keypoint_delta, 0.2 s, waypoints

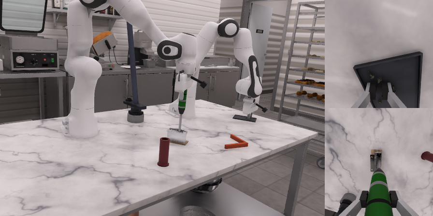R 114 259 1280, -1 100 0, -32 0 -95, 35. L 627 481 1813, 0 100 0, -61 0 -80, 9. Camera 1257, 2 25 97, 100 -6 0

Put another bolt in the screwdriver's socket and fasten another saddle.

R498508500490499467512500533 L500501500497500496503500503
